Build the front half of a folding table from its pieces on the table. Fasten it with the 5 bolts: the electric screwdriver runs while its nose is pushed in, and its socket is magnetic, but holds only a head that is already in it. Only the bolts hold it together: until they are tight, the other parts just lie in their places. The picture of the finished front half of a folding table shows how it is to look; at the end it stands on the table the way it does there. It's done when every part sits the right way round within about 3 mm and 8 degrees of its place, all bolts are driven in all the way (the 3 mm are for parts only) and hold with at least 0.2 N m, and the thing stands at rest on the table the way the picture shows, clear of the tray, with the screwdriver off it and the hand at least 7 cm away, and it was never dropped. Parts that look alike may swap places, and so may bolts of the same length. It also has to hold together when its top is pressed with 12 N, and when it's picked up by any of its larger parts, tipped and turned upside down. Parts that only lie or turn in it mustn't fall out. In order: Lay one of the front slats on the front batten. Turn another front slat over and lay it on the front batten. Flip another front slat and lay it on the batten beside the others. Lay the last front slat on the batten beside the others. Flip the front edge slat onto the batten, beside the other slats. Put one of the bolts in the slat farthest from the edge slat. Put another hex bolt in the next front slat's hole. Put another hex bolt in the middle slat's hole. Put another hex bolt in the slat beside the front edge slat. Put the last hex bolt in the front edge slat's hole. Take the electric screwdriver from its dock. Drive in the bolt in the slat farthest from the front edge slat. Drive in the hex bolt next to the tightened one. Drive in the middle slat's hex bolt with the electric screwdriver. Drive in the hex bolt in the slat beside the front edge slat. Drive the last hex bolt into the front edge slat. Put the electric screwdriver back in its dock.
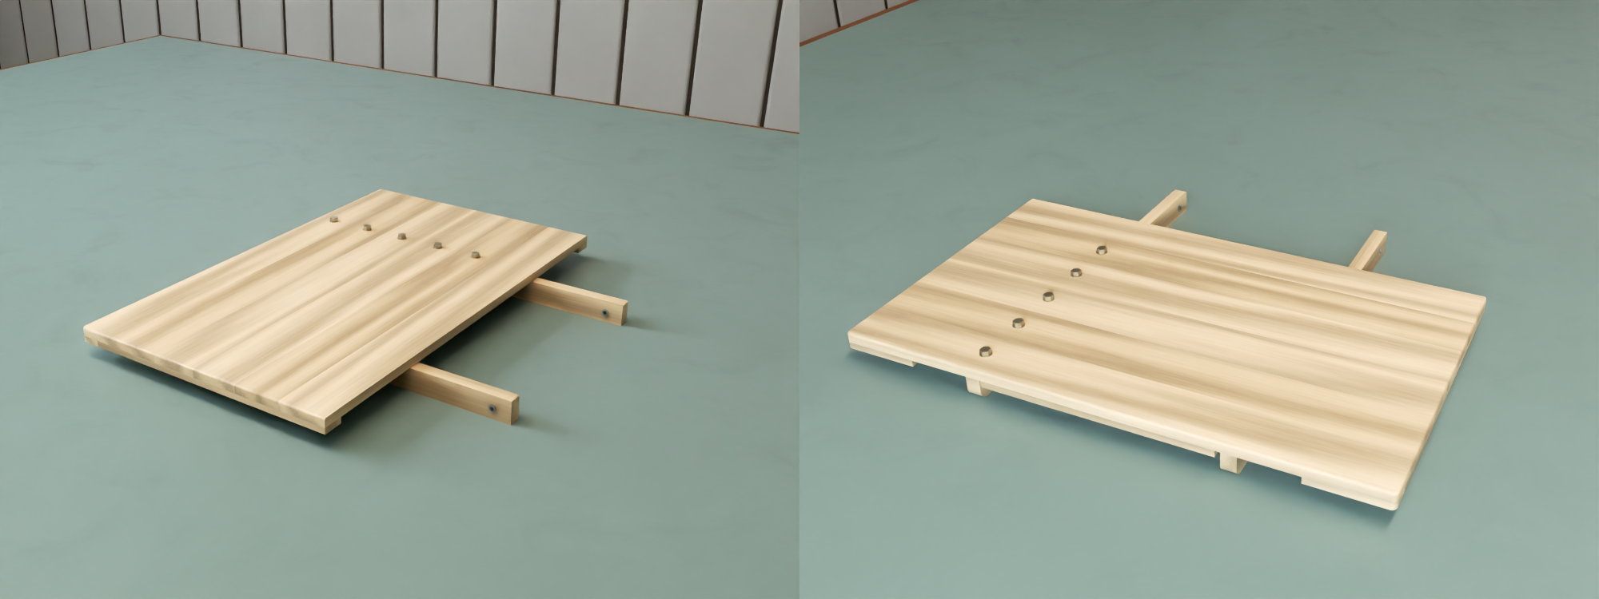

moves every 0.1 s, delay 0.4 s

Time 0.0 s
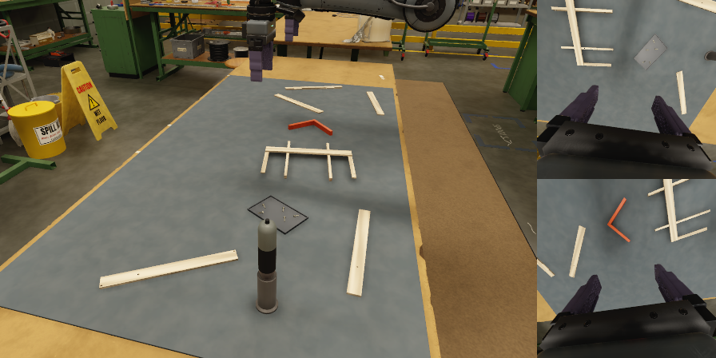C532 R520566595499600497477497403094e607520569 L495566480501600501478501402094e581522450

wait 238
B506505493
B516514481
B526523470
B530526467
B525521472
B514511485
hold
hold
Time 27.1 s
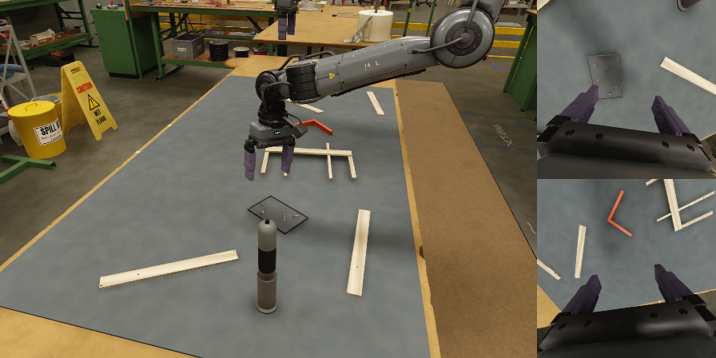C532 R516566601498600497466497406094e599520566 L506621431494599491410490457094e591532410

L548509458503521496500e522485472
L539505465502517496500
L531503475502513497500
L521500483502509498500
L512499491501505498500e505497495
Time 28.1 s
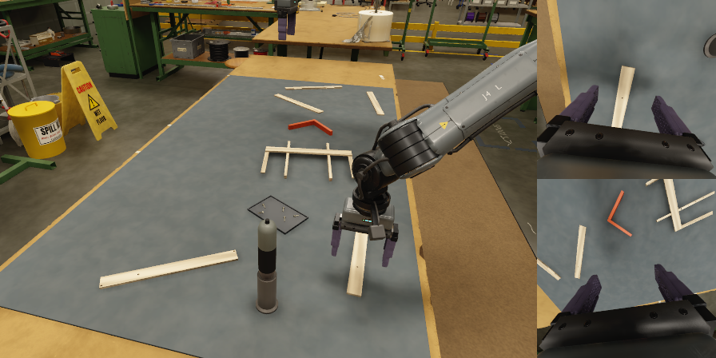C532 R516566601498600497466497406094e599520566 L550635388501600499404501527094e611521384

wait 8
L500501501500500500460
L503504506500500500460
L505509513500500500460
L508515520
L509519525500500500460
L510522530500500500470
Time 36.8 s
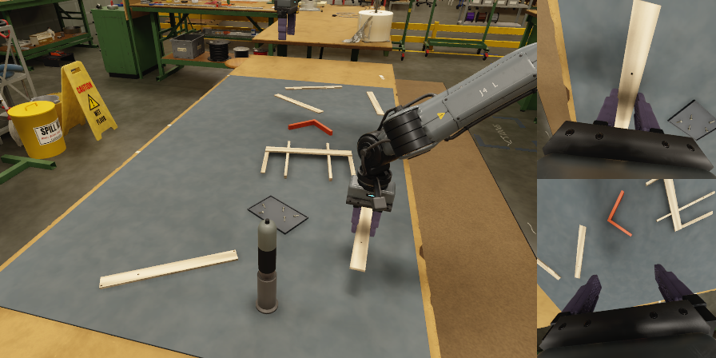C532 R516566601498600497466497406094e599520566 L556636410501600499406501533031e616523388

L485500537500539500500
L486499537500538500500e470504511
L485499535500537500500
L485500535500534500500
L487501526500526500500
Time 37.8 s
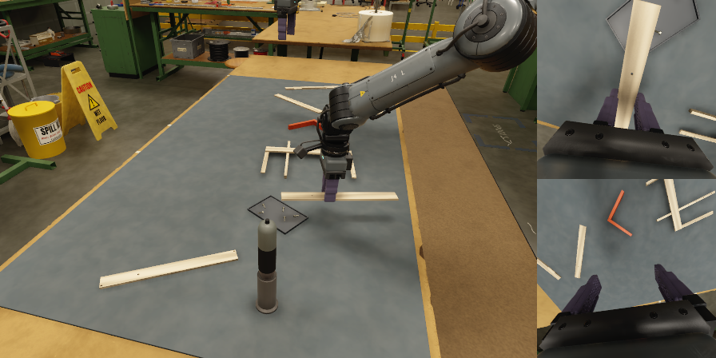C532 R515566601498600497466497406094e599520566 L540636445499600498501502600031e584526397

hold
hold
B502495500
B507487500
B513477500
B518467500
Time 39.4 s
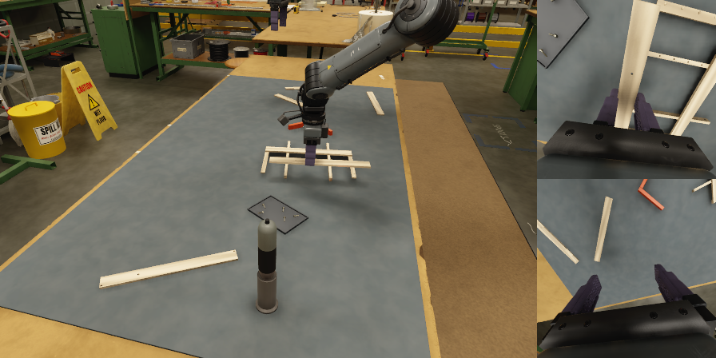C532 R508566652498600497466497406094e591520616 L531636497500600498506502600031e576526448

B514474500
B509484500
B504493500
hold
hold
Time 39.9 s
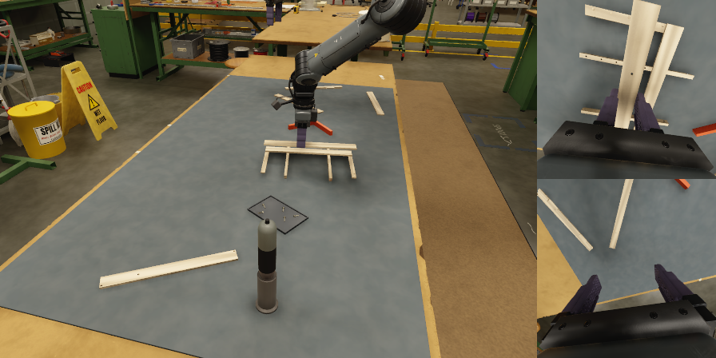C532 R504566677498600497466497406094e588520641 L527636522500600498506502600031e571526473

hold
hold
hold
hold
hold
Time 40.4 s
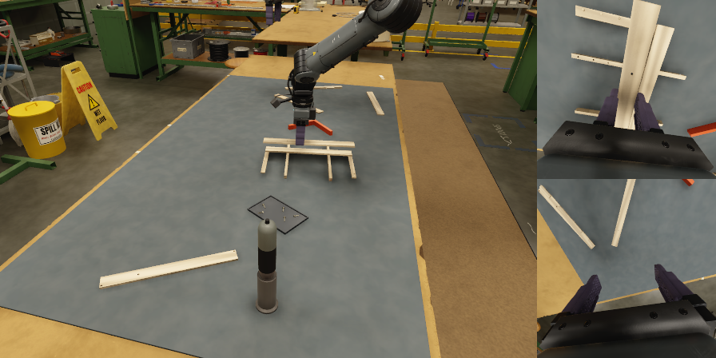C532 R504566678498600497466497406094e587520643 L527636523500600498506502600031e571526475

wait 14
L500504501
L501509502
L502515504
L503520506
L502520506
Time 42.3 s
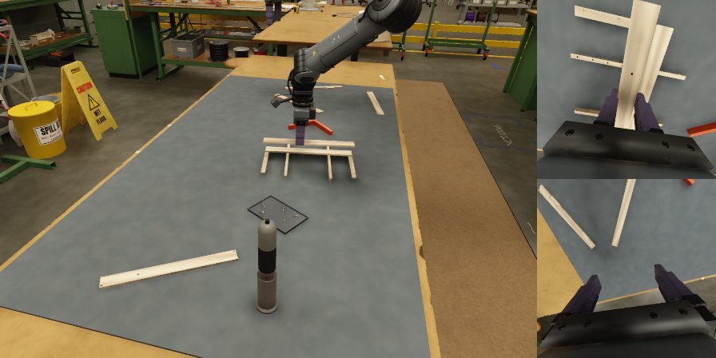C532 R504566678498600497466497406094e587520643 L527637524500600498506502600031e571526475

L502517504
L500511501
L500507500
L499505500
L500504501
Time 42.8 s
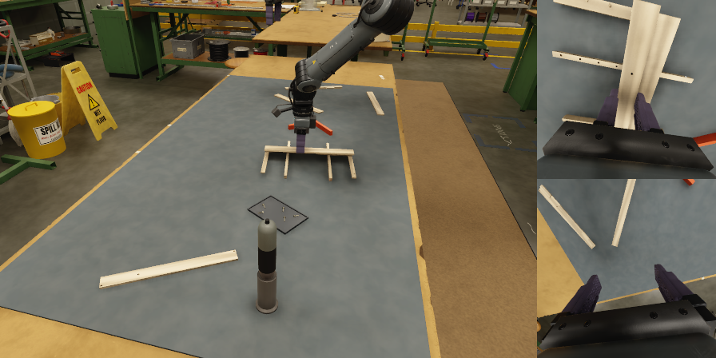C532 R504566679498600497466497406094e587520643 L528647526500600498506502600031e569529483

L501504500
L501504500
L500503500
hold
hold
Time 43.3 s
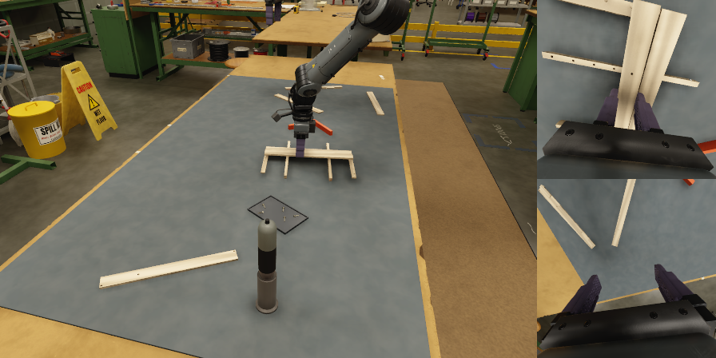C532 R504566679498600497466497406094e587520643 L528650526500600498506502600031e568529485

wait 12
L500501500
L500499500
L500498501
hold
L501499502
L501500503
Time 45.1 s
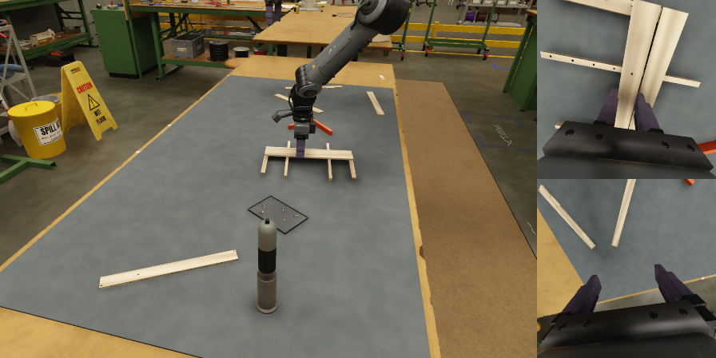C532 R504566679498600497466497406094e587520643 L528650526500600498506502600031e568529485

L500500503
L499500501500500500514
L500500501500500500508
hold
L500500500
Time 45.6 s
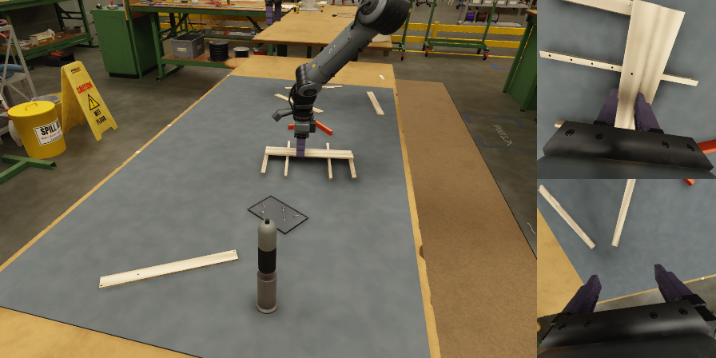C532 R504566679498600497466497406094e587520643 L528649527500600498507502600031e568529486

hold
hold
hold
L500498500
L500496501
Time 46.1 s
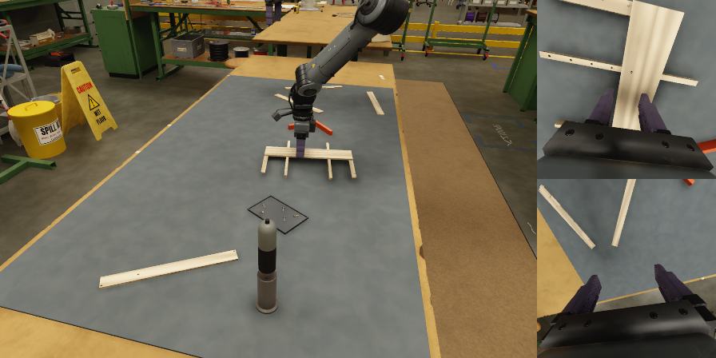C532 R504566679498600497466497406094e587520643 L528649527500600498507502600039e568529486

L501497508
L502499517
L501501517
L500503507
L499504500
L500504500
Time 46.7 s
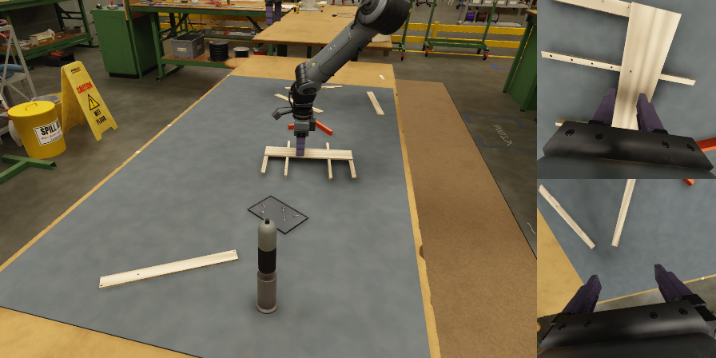C532 R504566678498600497466497406094e587520643 L528648530500600498507502600039e568530487

L500503501
hold
hold
hold
hold
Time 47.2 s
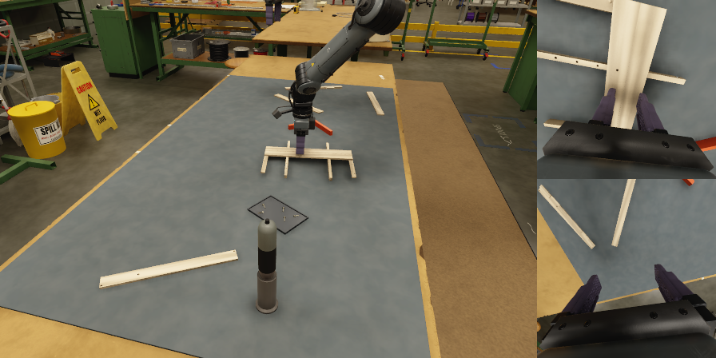C532 R504566679498600497466497406094e587520643 L528650533500600498507502600038e567530490

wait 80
L500496500
L499489500
L493479502500503500500
L486471506500508500514e498496489
L475470509500513500500
L465475511500518500500
L457477512500522500500
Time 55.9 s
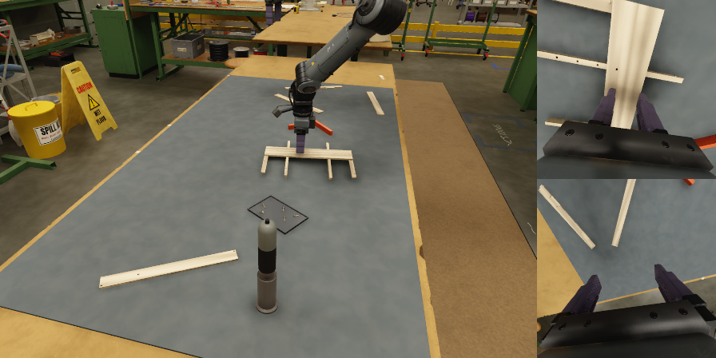C532 R504566679498600497466497406094e587520643 L528646533500600498507502600039e567529486

L458478513500522499500
L466482512500518499500
L476487508500513500500
L487493504500507500500
hold
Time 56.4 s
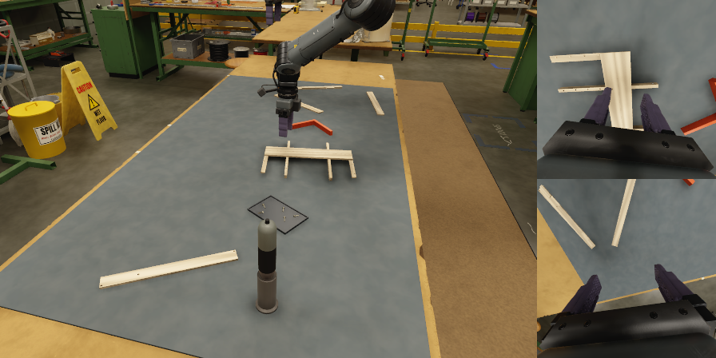C532 R504566679498600497466497406094e587520643 L510631539499600499539502592053e554525490

L499500501
hold
hold
hold
B501497499
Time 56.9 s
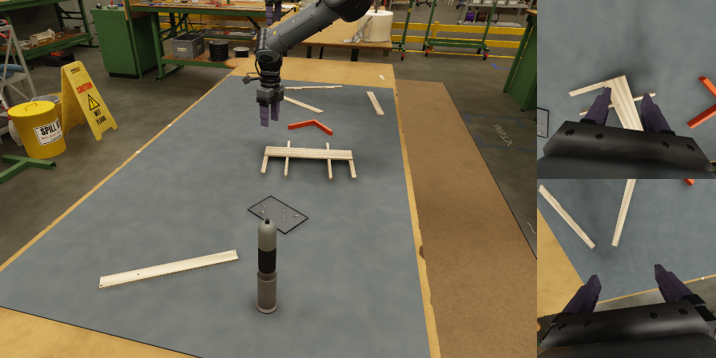C532 R504566679498600497466497406094e587520643 L501627542499600499553502585053e548523493

B503491497
B506482493
B509473490
B512466487
B515459485
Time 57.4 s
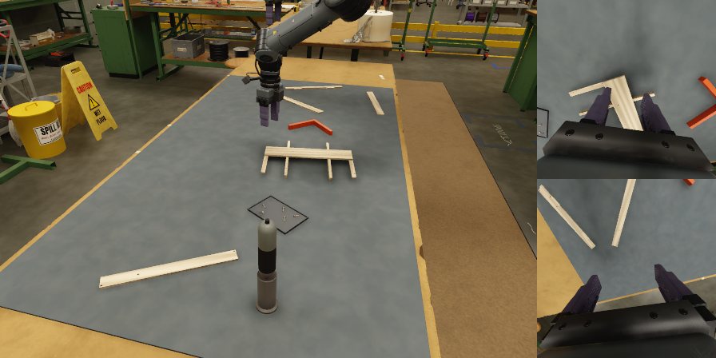C532 R504566680498600497466497406094e588520645 L501627544499600499553502584053e548523495

B517452483
B518447481
B519443479
B520440478
B521437477
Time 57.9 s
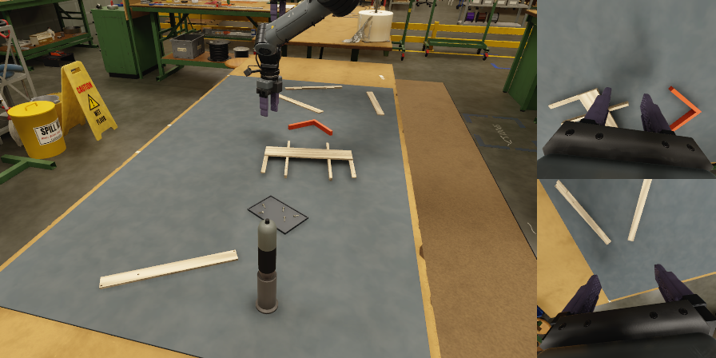C532 R511566708498600497461497408094e593520668 L500627572499600499558502582053e545523521

B521436476
B521436476
B521438477
B520440478
B519443479
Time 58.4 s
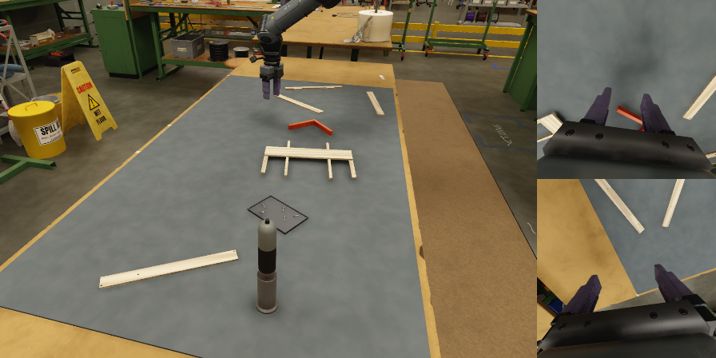C532 R526566753498600498453497412094e604520706 L503627619499600499565502576053e543523563

B518448481
B516454483
B514460485
B511467488
B509474491
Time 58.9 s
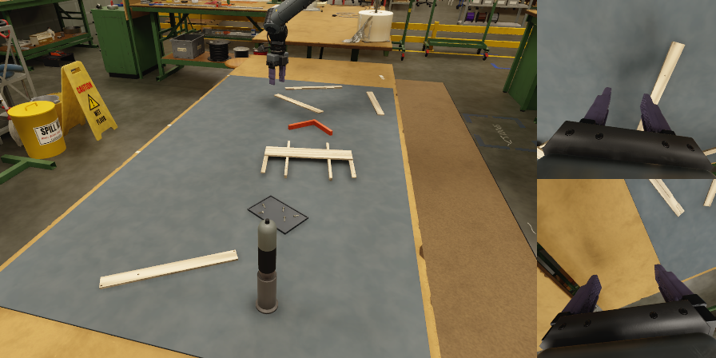C532 R544566796498600498446497416094e617520742 L510627663499600499571501570053e545523605

B506483494
B503491497
hold
hold
hold
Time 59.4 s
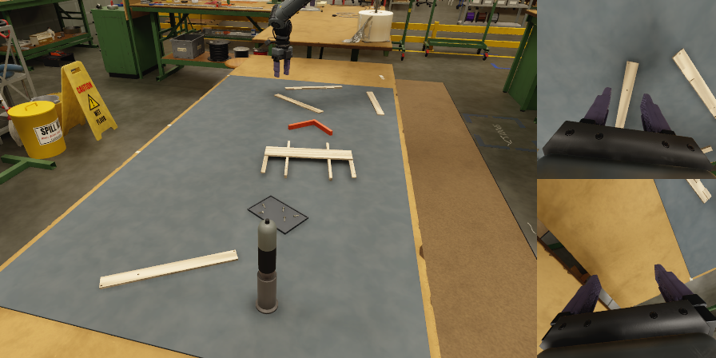C532 R555566817498600498442497418094e626520760 L515627686499600499574502567053e547523626

hold
hold
hold
hold
hold
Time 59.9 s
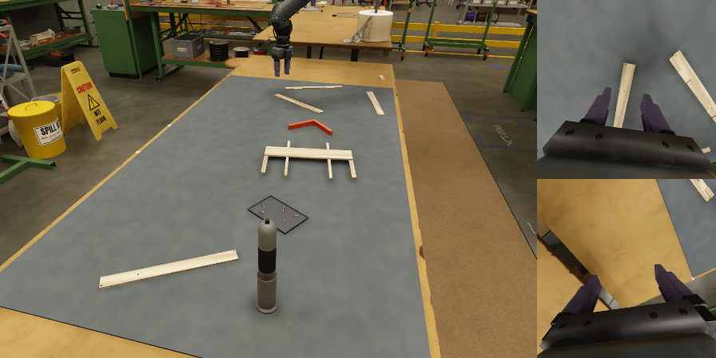C532 R555566817498600498442497419094e626520760 L515627686499600499574502567053e548523627

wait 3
R500503500 L500503500
R500510500e500510500 L500510500e500510500
R500517500e500519500 L500517500e500519499
R501519499e500521500 L501519499e500521498
R500514500e500516500 L500514500e500516499
R499507501 L499507500
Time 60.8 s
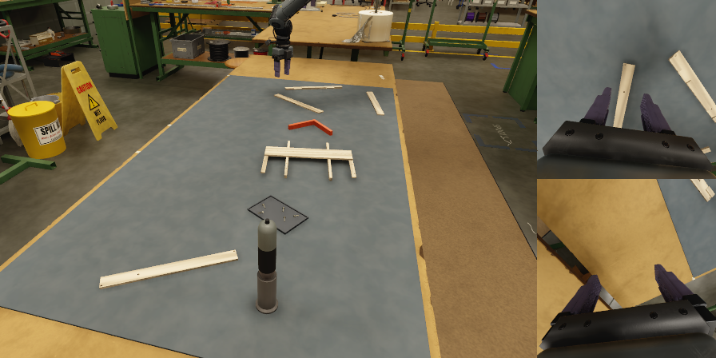C532 R555568817498600498442497419094e626522761 L515629687499600499574502567053e548524627

hold
R500500500
hold
hold
hold
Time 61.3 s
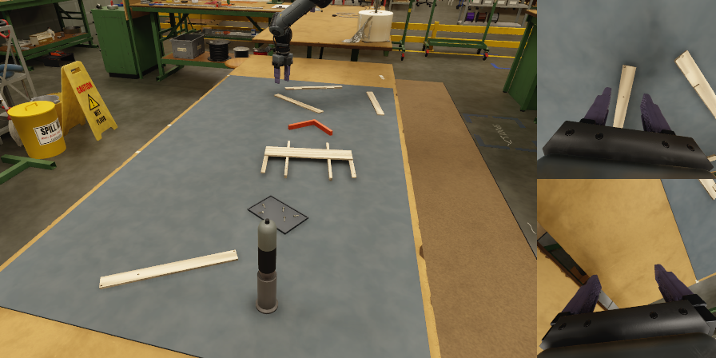C532 R555574817498600498442497419094e626528761 L515635686499600499574502567053e548531627

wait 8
L500500500500500500493
L502503498
L505508494
L511514487
L516519480
L520523476
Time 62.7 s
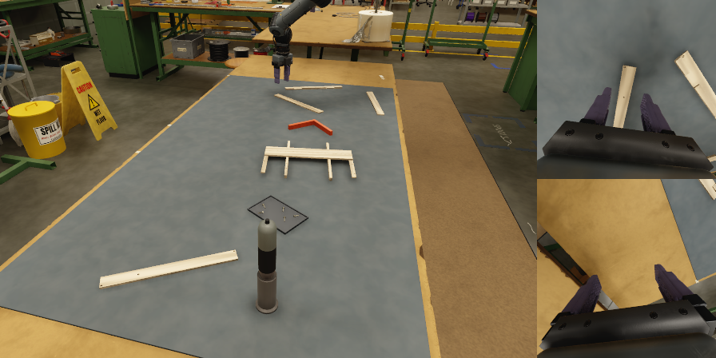C532 R555574817498600498442497419094e626528761 L515635686499600499574502567053e548531627

L522524474500499500500
L520522478
L515519483
L509514489
L505509495
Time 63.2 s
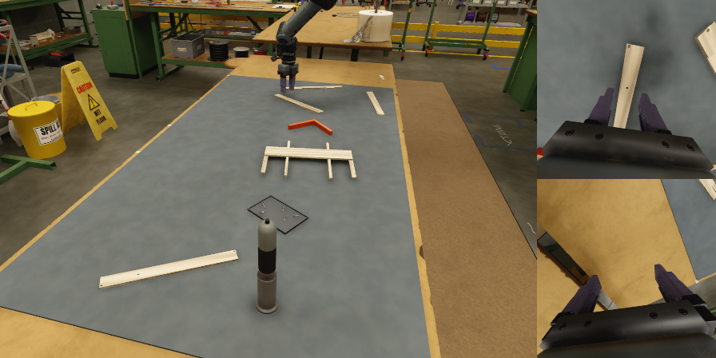C532 R555574817498600498442497419094e626528761 L525646675499600499574502568046e552533620

L501505499
hold
hold
hold
hold
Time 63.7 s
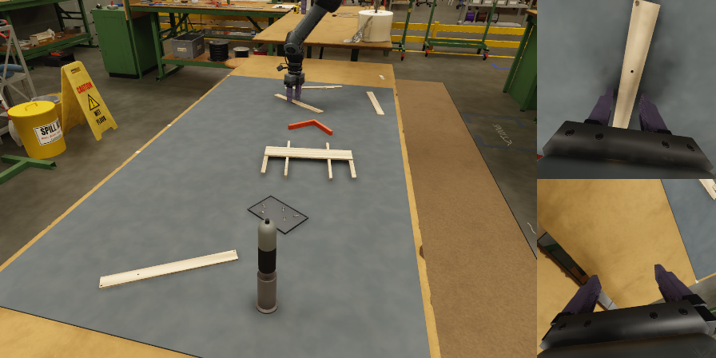C532 R555574817498600498442497419094e626528761 L529653670499600499573502568046e555534618

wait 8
L500501501
L500503501
L500504501
L501504500
L501503500
L500504500
L500505500
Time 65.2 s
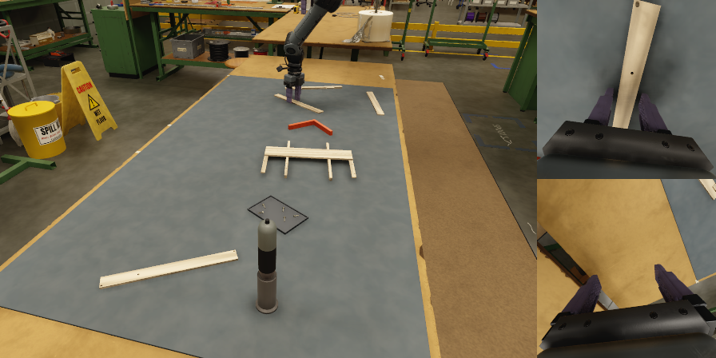C532 R555574817498600498442497419094e626528761 L529654670499600499573501568046e555534620

L500500500
hold
hold
hold
hold
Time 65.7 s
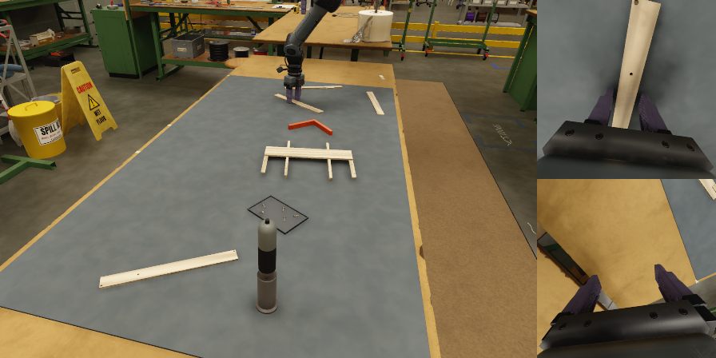C532 R555575817498600498442497419094e626528761 L529655670499600499573501568046e555534620

hold
L500499499
L500498499
L500498500
hold
L500499500500500500482
L500500500
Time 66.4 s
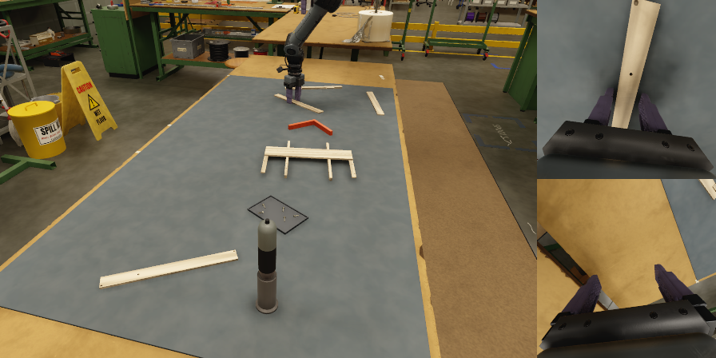C532 R555574817498600498442497419094e626528761 L529655670499600499573502568046e555534620

hold
hold
hold
hold
L500498500
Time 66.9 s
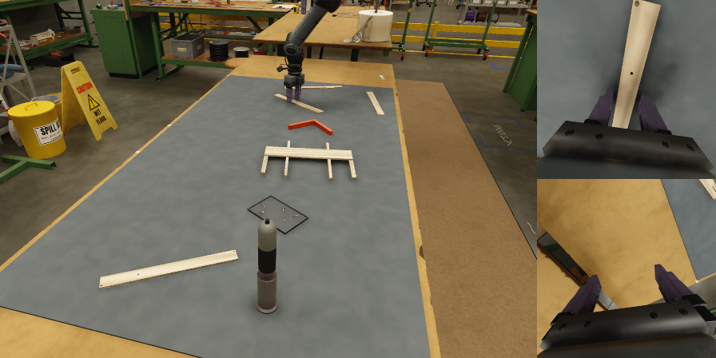C532 R555574817498600498442497419094e626528761 L529654670499600499573502568034e555534620

L500494500
L500489500
L500481500
L500474500
L500470500
L500472501
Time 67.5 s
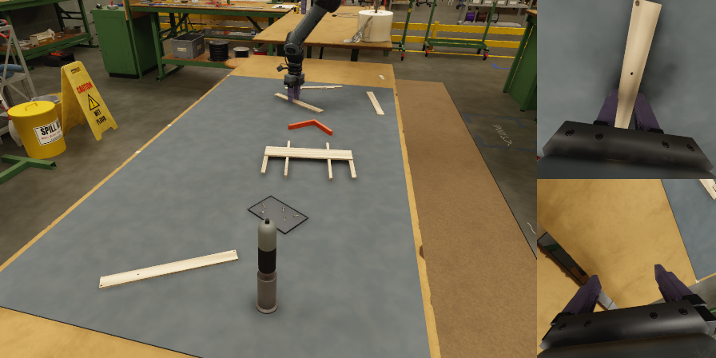C532 R555574817498600498442497419094e626528761 L530652670499600499573502568031e555534617

L499478502
L499486501
L500494501
hold
hold
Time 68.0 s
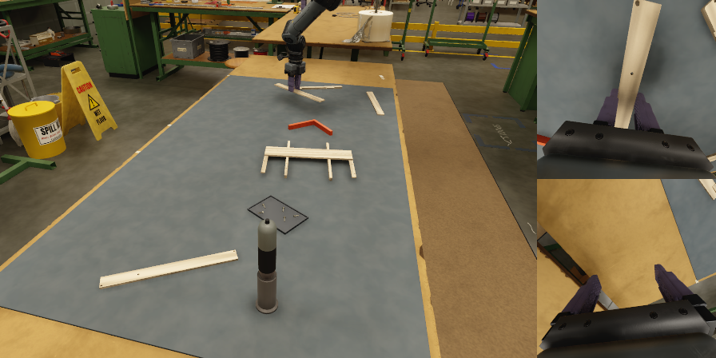C532 R555574817498600498442497419094e626528761 L529638671499600499573502568031e553531608

hold
hold
hold
R500500501
R499500503502499500500
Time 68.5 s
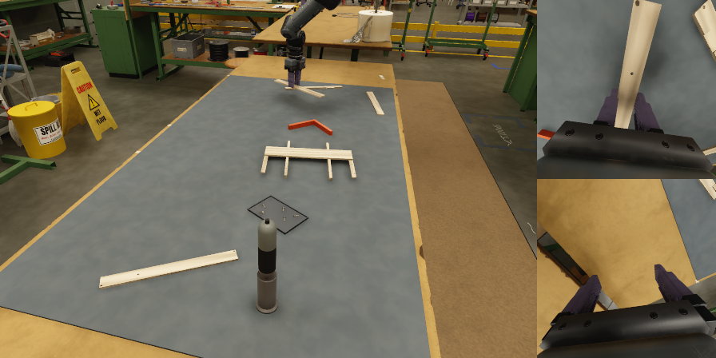C532 R555574817498600498442497419094e626528761 L529636671499600499573502568031e553531608

R497499505505497501500
R495499508507495501500
R494500510509493501500
R492499513511491501500
R490499513512489502500
R488499514514487502500
R487500513516485502500
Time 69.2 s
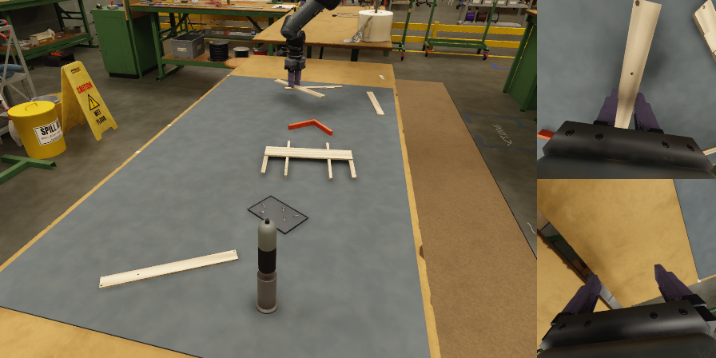C532 R553574821496600508448505415094e628529763 L529636671499600499573502568031e553531608

R486502510517482501500
R485504507517480501500e515501510
R485507503517478501500
R485511497517475500500
R487515492517473499500 L500500500
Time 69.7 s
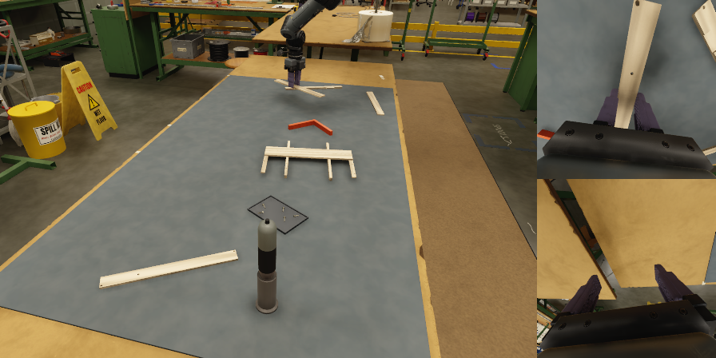C532 R546574827488593534473530408094e634528769 L529636671499600499573502568031e553531608

R488519486516470499500
R487521480515466500500
R485517477513465503500
R483510475511465506500e519493515
R482504473509466508500
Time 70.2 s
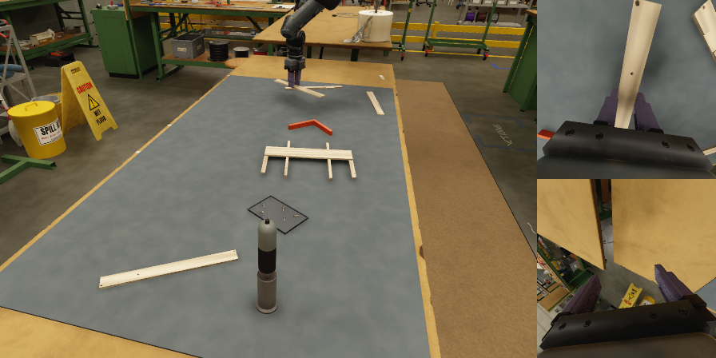C532 R538581824467579551517558421094e645528776 L529636671499600499573502568031e553531608

R485500471508467509500
R490500466507467510500
R497500463506467510500e514490514
R505499460505468509500
R512498459504469510500
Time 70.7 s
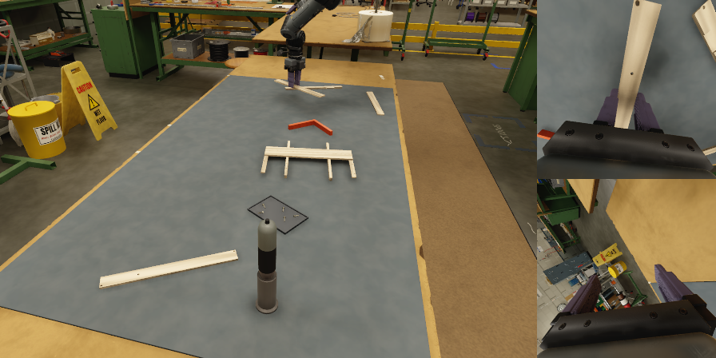C532 R530586810430564532550576459094e654524783 L529636671499600499573502568031e553530608

R518499458502470510500
R524499459501471510500e512489511
R529496462500473510500
R534495465499475510500
R537495467497477510500
